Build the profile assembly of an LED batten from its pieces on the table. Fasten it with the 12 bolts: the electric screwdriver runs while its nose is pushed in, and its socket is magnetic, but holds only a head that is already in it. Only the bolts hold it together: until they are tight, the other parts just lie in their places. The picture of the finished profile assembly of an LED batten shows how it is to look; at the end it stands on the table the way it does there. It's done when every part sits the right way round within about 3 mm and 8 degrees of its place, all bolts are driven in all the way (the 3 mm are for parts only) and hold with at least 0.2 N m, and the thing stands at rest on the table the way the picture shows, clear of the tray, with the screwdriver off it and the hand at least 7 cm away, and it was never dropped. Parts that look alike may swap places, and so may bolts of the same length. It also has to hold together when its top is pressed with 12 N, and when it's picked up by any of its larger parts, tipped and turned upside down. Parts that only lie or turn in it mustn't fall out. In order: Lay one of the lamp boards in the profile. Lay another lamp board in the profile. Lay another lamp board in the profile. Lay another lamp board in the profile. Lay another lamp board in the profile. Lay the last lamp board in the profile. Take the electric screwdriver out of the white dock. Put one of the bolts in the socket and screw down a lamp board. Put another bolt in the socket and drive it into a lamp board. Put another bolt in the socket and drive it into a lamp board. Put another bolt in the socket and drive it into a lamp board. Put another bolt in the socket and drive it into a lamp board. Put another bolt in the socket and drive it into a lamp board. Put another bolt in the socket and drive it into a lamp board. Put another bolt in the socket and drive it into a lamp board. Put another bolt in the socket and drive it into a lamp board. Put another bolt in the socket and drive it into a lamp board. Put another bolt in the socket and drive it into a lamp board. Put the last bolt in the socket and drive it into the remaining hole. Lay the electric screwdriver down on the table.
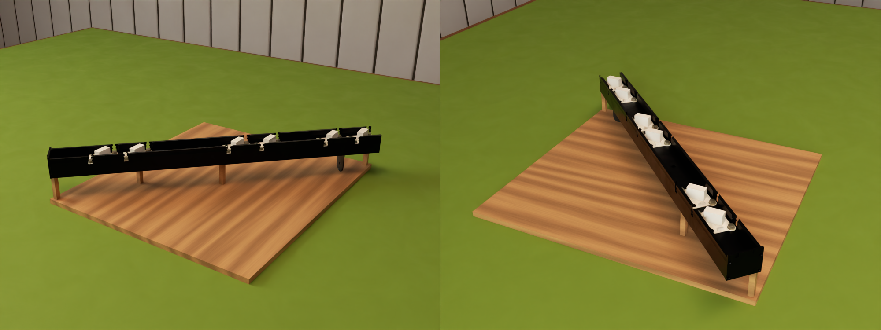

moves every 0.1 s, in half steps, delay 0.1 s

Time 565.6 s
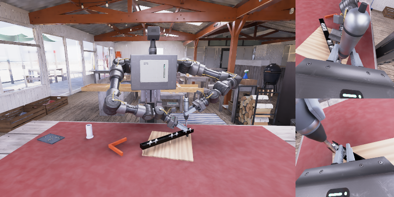C514 R563616498586547480477500403011e442571492 L560590508414551495497506600036e661543558

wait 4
L499500501
hold
L497502503
hold
L497502503
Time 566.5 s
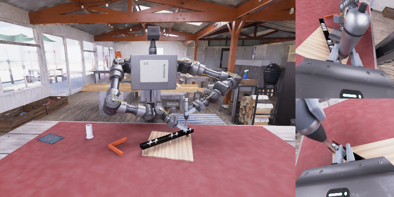C514 R563616498586547480477500403011e442571492 L560591508414551494497506600036e661543558

L499502501
L501502499506502503500
L503500494508502506500
L506498492510500508500
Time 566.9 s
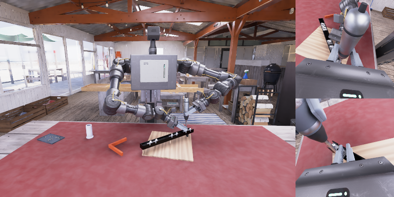C514 R563616498586547480477500403011e442571492 L560591507413550496498503600036e660544558

L506498492508500506500
L505500493
L502500496
hold
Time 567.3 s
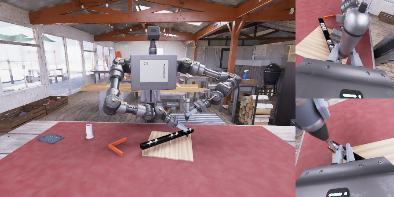C514 R563616498586547480477500403011e442571492 L561591506412548498498500600036e660544557

hold
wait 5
L500502500
L500504500
hold
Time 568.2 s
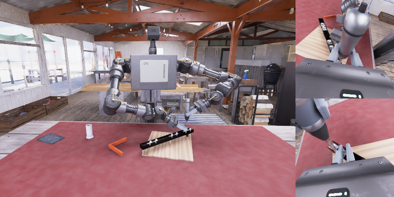C514 R563616498586547480477500403011e442571492 L561591506412548498498500600036e660544557

L501504499
L501504499
L500506500
hold
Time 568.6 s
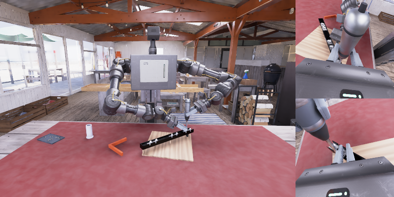C514 R563616498586547480477500403011e442571492 L561591506412548498498500600036e660544557

L500504500
hold
hold
L500506500
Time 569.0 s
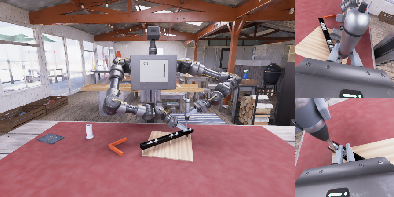C514 R563616498586547480477500403011e442571492 L561591506412548498498501600036e660544557

hold
hold
L500504500503500500500
hold
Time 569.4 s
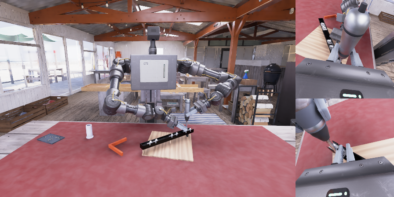C514 R563616498586547480477500403011e442571492 L561591506412548498498501600036e660544557

L500504500
hold
L500506500
hold
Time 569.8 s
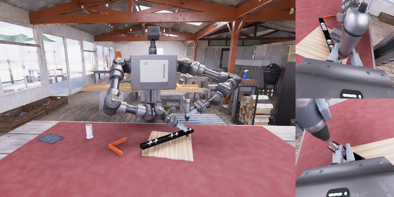C514 R563616498586547480477500403011e442571492 L561592506412548498498500600036e660545557

hold
hold
hold
hold
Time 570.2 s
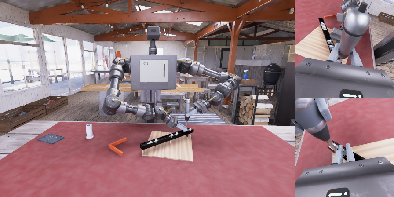C514 R563616498586547480477500403011e442571492 L561592506412548498498500600036e660545557

L499506501
hold
hold
hold
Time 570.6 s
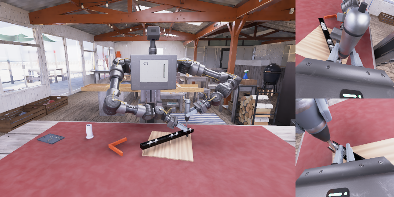C514 R563616498586547480477500403011e442571492 L561592506412548498497500600036e660545557

hold
hold
hold
hold
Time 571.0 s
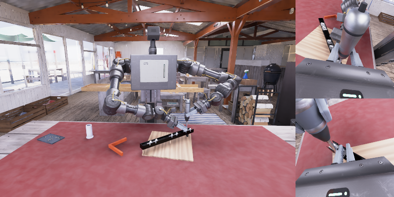C514 R563616498586547480477500403011e442571492 L561592506412547498497500600036e660545557

hold
L500504500
L500506500
L499506499
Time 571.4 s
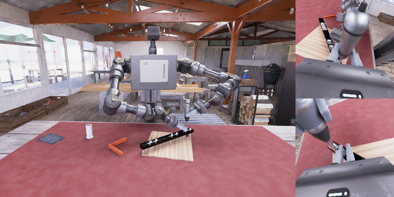C514 R563616498586547480477500403011e442571492 L561592506412547498498500600036e660545557

hold
hold
L499504501
hold
